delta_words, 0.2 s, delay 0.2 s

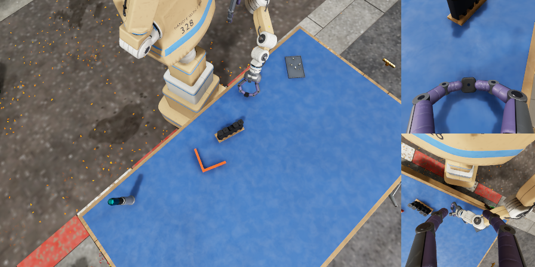R 101 661 698, -1 99 12, 40 -10 91, 70, tips 0 -49 152, 0 37 153. L 209 1120 548, -19 81 -55, -92 5 38, 21, tips 0 20 130, 0 -18 131. Base. Camera 1136, -5 96 28, 100 5 0

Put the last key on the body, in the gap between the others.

R left 18 up 3 tipaway 19 ccw 20 tipright 2 open 15t500497494i500512494 L right 3 up 38 near 1 tipnear 12 cw 21 tipright 15 close 15t500497498i500506497 B500500500
